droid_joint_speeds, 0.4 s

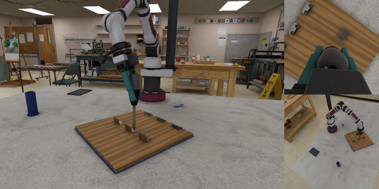R joints 8 39 85 5 67 -119, 470 16 143, 6 33 -94, 98 -17 0, 38. Camera 1015 151 295, -95 -20 -26, -21 98 2

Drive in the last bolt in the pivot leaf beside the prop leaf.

[0.00, 0.01, 0.01, 0.01, -0.02, 0.00, 0.65]
